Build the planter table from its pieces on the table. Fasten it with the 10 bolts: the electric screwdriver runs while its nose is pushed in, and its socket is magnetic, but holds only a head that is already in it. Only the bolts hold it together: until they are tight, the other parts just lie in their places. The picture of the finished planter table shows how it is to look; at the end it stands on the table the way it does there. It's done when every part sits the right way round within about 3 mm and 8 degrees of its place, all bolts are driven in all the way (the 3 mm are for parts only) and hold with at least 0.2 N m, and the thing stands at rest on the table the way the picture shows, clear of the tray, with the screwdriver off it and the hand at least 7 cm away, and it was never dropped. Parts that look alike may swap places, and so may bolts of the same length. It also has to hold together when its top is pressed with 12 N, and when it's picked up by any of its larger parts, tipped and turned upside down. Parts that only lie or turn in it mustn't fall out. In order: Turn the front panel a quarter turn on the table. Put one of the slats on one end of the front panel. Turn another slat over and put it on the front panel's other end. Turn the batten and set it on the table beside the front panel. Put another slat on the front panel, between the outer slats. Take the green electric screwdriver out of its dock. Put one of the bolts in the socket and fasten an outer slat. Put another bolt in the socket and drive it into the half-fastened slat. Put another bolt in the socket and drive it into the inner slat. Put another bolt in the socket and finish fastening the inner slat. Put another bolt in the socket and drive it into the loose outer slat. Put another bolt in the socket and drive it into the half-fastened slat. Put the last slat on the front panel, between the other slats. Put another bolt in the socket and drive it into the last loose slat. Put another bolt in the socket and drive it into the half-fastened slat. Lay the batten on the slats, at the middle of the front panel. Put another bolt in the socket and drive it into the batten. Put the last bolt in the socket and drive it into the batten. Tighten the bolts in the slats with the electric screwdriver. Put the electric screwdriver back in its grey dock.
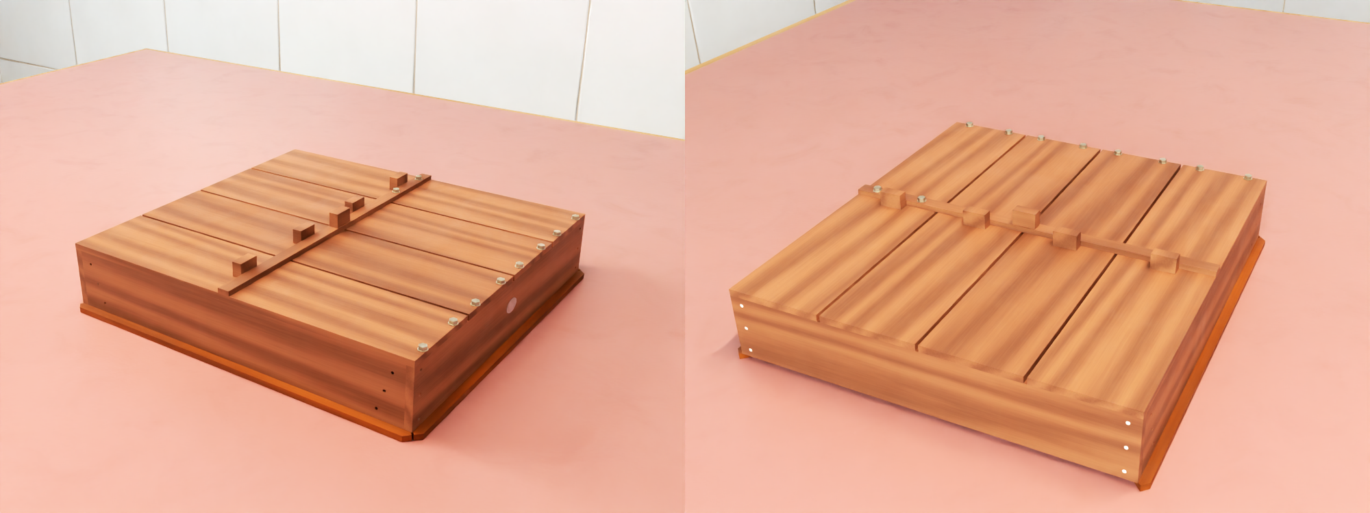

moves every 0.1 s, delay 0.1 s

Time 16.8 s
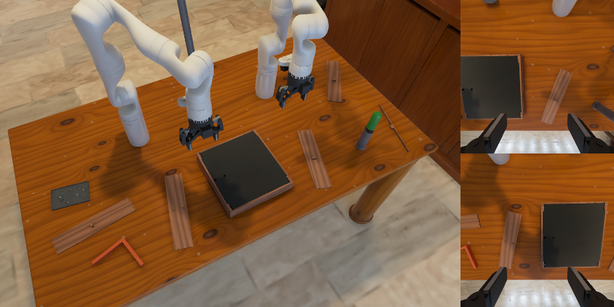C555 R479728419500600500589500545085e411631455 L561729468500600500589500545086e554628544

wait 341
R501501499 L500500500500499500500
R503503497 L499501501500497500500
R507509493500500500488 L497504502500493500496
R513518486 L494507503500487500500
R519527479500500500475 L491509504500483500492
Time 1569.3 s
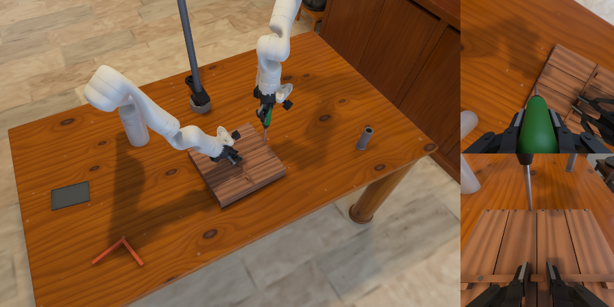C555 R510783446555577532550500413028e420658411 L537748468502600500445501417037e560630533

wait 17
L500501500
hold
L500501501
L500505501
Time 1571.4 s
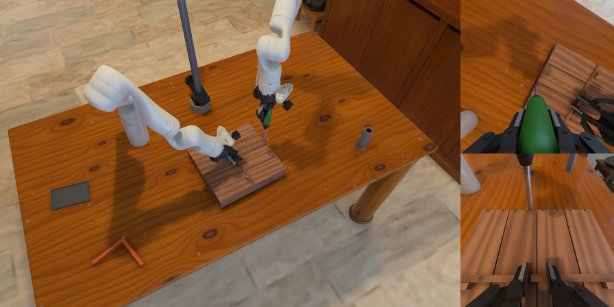C555 R510783446555577532550500413028e420658411 L537748468502600500445501417037e560630533

L500510501
hold
L500502501
L500498501
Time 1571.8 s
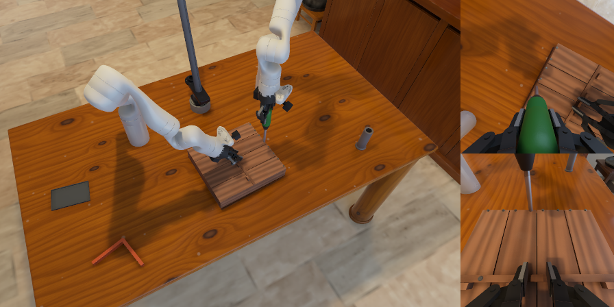C555 R510783446555577532550500413028e420658411 L537750468502600500446501416037e560631532

L500497501
L501497501
hold
L500498500
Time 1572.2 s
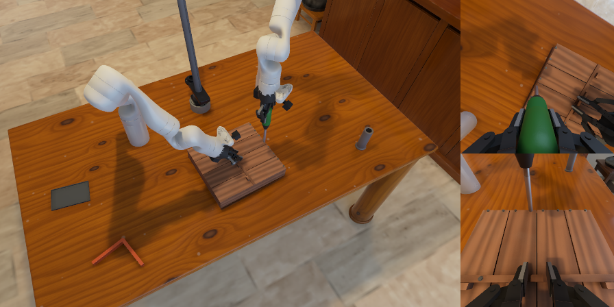C555 R510783446555577532550500413028e420658411 L537749468502600500445501417037e560630533

hold
hold
hold
hold
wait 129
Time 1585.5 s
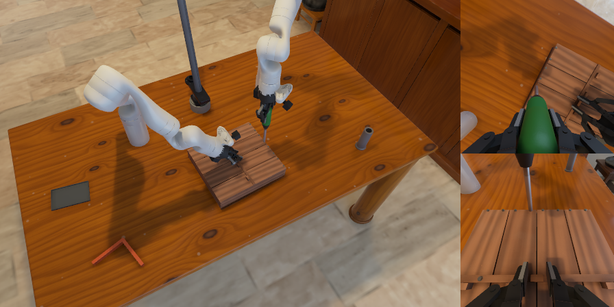C555 R510783446555577532550500413028e420658411 L537749468502600500445501417037e560630533

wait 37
L500498500
L500496500
L500494500
L501492499
L502493497
L504494493
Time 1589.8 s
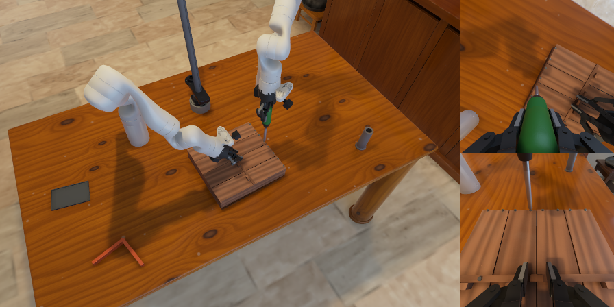C555 R510783446555577532550500413028e420658411 L538747468502600500445501417037e560630534

L507496487
L509500484
L508502486
L505504492
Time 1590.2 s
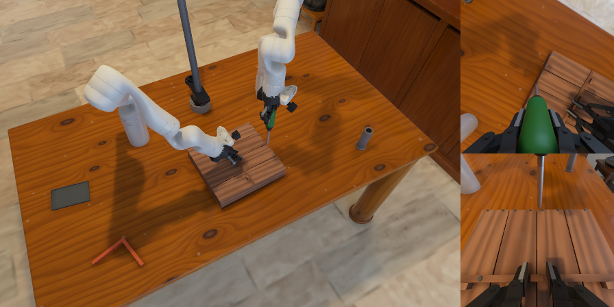C555 R510783446555577532550500413028e420658411 L541746463502600501445501417037e561631530

L502503496
L500502499
hold
hold
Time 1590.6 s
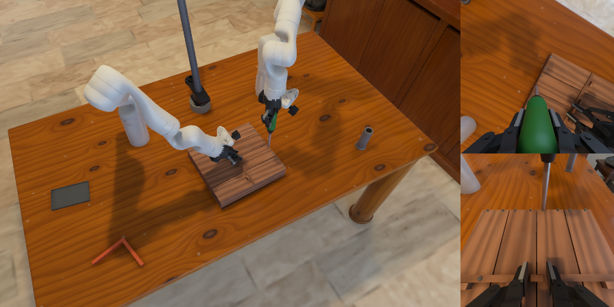C555 R510783446555577532550500413028e420658411 L541748461502600500445501417037e562632528

L500499500
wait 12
L500500500
L500501500
L500501500
L500501500
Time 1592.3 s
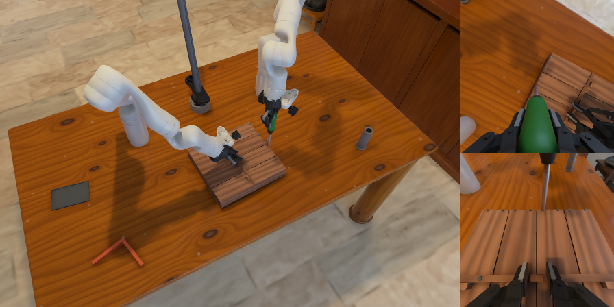C555 R510783446555577532550500413028e420658411 L541748461502600500445501417037e562632527

L500501500
L500504501
L500510501e505503494
L500510501
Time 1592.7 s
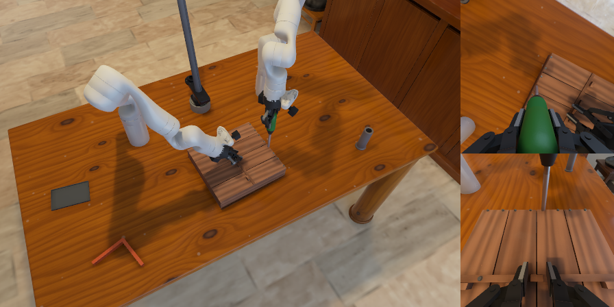C555 R510783446555577532550500413028e420658411 L541749461502600500445501417037e562632527

L501503501
L501500502
L501498502
hold
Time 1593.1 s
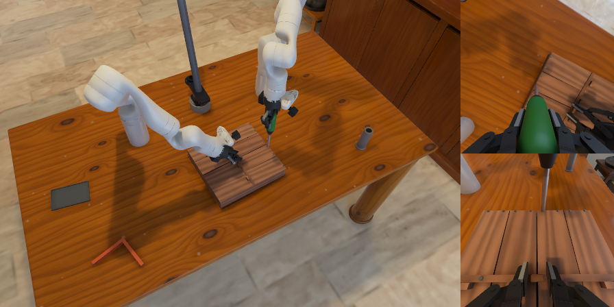C555 R510783446555577532550500413028e420658411 L541749461501600500445501417037e564632527

L501499500
L500499500
hold
hold
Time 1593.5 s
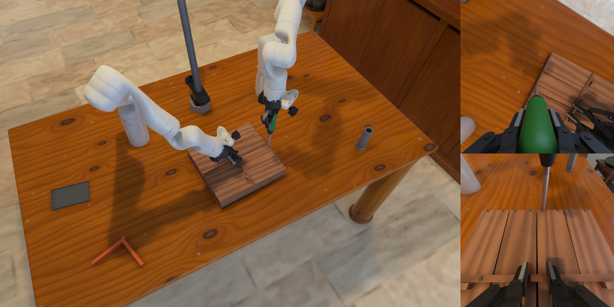C555 R510783446555577532550500413028e420658411 L541749461502600500445501417037e563632527

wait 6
L500500500
L500499500
L500498500
hold
hold
hold
hold
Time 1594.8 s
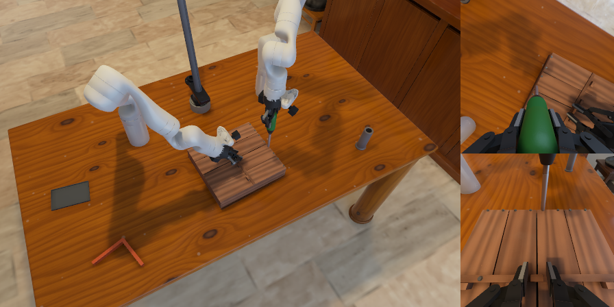C555 R510783446555577532550500413028e420658411 L541748461502600500445501417037e563632527

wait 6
L500498500
L500496500
L500495500
L500494500
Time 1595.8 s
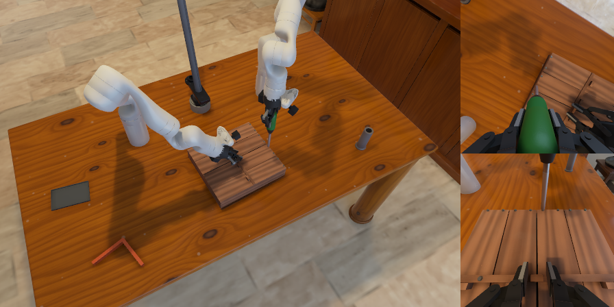C555 R510783446555577532550500413028e420658411 L541747461502600500445501417037e563632528

L498494502
L496494503
L495497504
L495498504
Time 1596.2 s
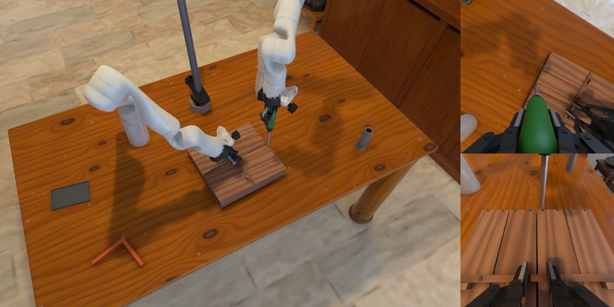C555 R510783446555577532550500413028e420658411 L540745462502600500445501417037e562632529

hold
hold
hold
hold
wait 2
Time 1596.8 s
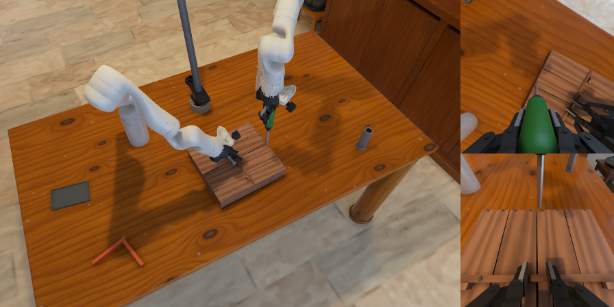C555 R510783446555577532550500413028e420658411 L539745463502600500445501417037e562631530

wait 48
L501500499
L502501498
L504503497
L505504496
L504504497
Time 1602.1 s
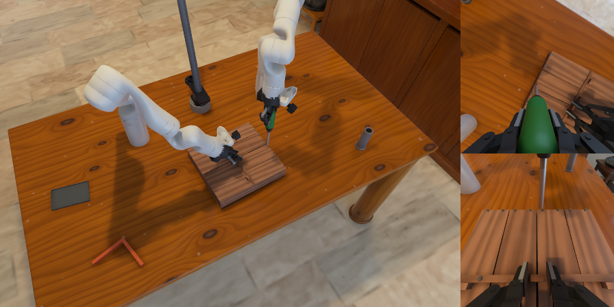C555 R510783446555577532550500413028e420658411 L540746462502600500445501417037e562632529

L502503499
hold
L500500500
hold
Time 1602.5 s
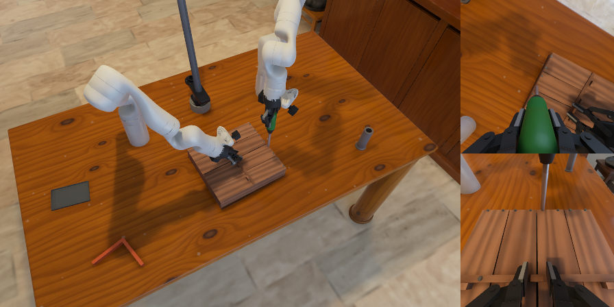C555 R510783446555577532550500413028e420658411 L541748462502600500445501417037e563632528

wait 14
L500500500
L500501500
L500502500
L500501500
L500505500
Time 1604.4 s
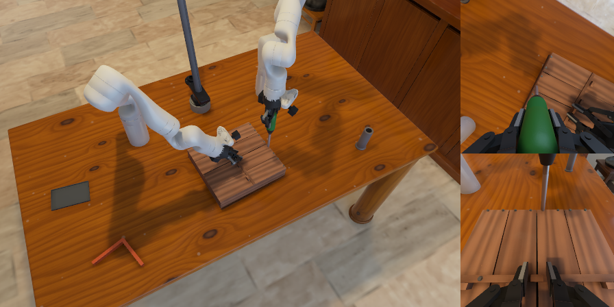C555 R510783446555577532550500413028e420658411 L541748461502600500445501417037e563632527

L500510501
L500510501
L500503501
L500499501
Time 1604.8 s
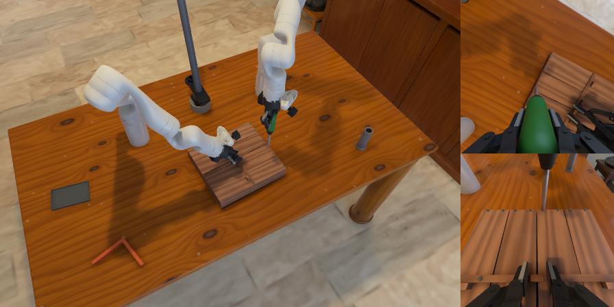C555 R510783446555577532550500413028e420658411 L541750461503600500445502417037e563633526

L500498501
L500499501
hold
hold
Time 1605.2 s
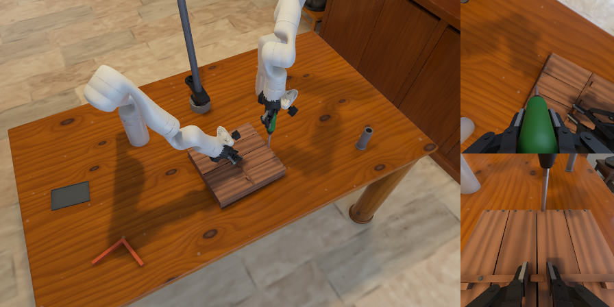C555 R510783446555577532550500413028e420658411 L541749462502600500445501417037e563632527

hold
hold
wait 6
L499503500
L500509501
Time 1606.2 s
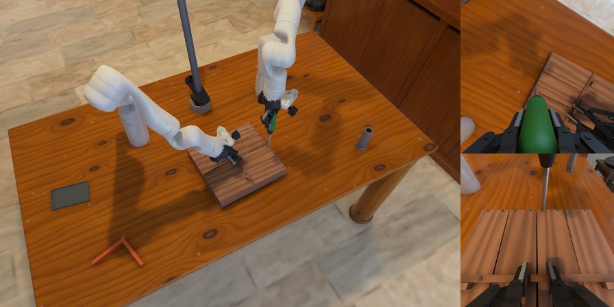C555 R510783446555577532550500413028e420658411 L541749462502600500445501417037e563632527

L500509501
L500501501
L500498501
L500497501
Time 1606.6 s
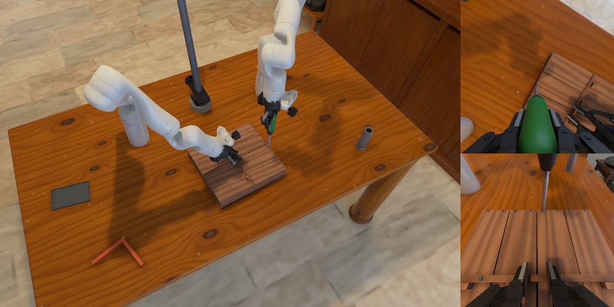C555 R510783446555577532550500413028e420658411 L541750462502600500446501416037e562632527

L500498500
L500498500
hold
hold
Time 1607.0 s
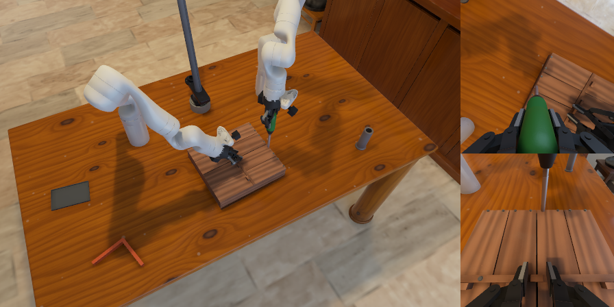C555 R510783446555577532550500413028e420658411 L541749462502600500445501417037e563632527

hold
hold
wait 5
L500504500
L499509500
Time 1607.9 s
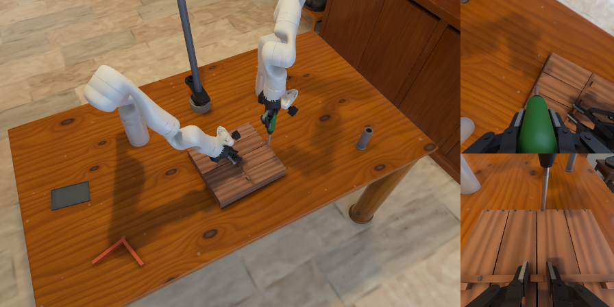C555 R510783446555577532550500413028e420658411 L541749462502600500445501417037e563632528

L500507500
L500499500
L500497501
L500497501
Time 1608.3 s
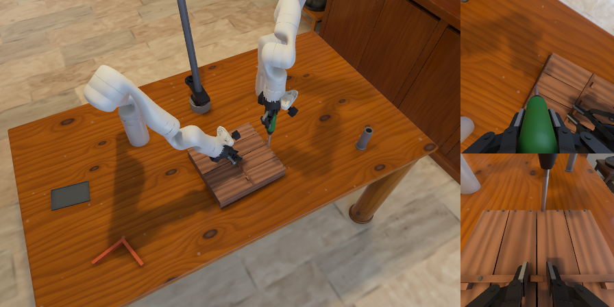C555 R510783446555577532550500413028e420658411 L541749461502600500445501416037e563632527

hold
hold
hold
hold
hold
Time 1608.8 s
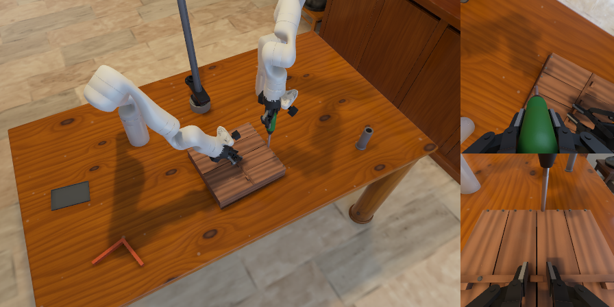C555 R510783446555577532550500413028e420658411 L541749461502600500445501417037e562632527

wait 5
L500501500
L500507500
L500509500
L501504501
L501499501
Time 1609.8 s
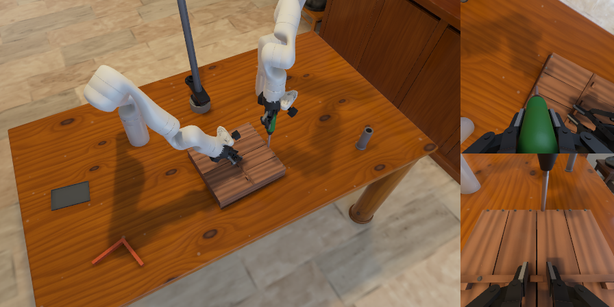C555 R510783446555577532550500413028e420658411 L541750461502600500445501416037e563632526

L500497501
L500498501
L500498500
hold
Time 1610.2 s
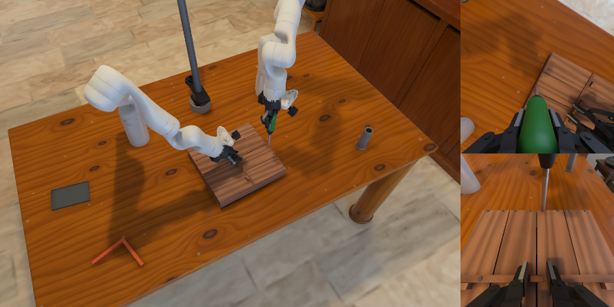C555 R510783446555577532550500413028e420658411 L541749462502600500445501417037e562632527

hold
hold
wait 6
L500501500
L500506500
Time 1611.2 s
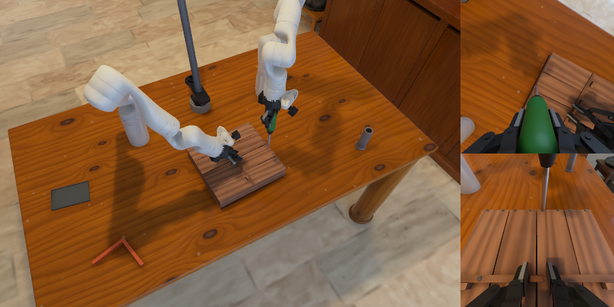C555 R510783446555577532550500413028e420658411 L541749461502600500445501417037e562632527

L500509500
L500504500
L500498501
L500497501
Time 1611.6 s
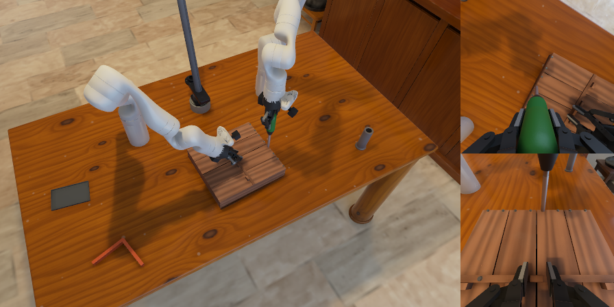C555 R510783446555577532550500413028e420658411 L541750461502600501446502416037e563632526

L500498501
L500497500
hold
hold
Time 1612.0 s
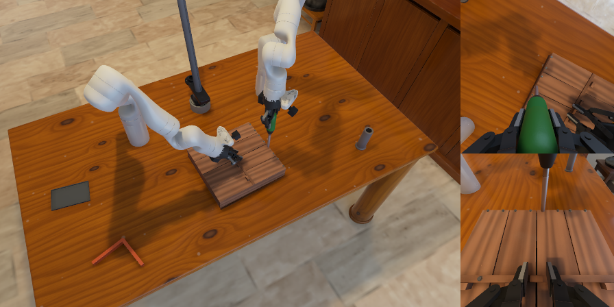C555 R510783446555577532550500413028e420658411 L541749461502600500445501417037e562632527

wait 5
L500499500
hold
L500503500
L500508500
hold
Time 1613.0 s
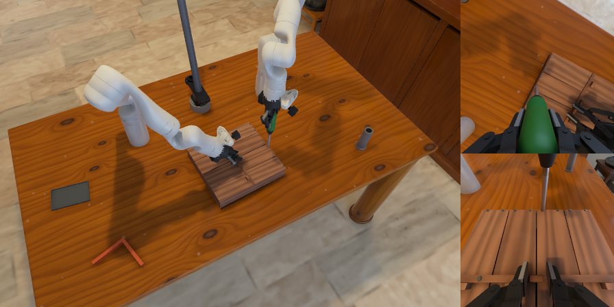C555 R510783446555577532550500413028e420658411 L541749461502600500445501417037e562632527

L500501500
L500498501
L500497501
L501497500
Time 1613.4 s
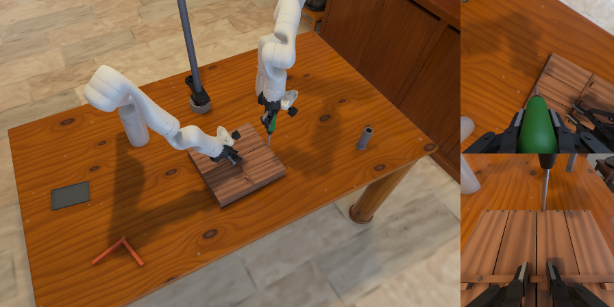C555 R510783446555577532550500413028e420658411 L541749461502600500445501417037e562632527

Le504501499
hold
L500498500
hold
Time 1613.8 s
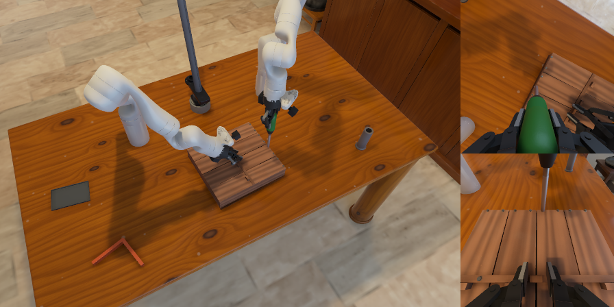C555 R510783446555577532550500413028e420658411 L541749461502600500445501417037e563632527

hold
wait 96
L500498500
L500497500
L500496500
